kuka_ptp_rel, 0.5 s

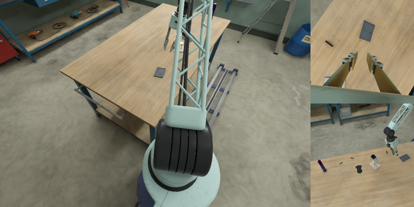R joints 65 57 74 17 58 -12, 486 -789 146, 17 23 -96, 87 42 25, 40. Torso joints 166. Base. Camera 19 149 825, 31 -49 -81, -84 -54 0

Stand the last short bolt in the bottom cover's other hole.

PTP_REL {A1 -7.27, A2 1.99, A3 5.68, A4 -17.32, A5 -7.99, A6 -6.41}
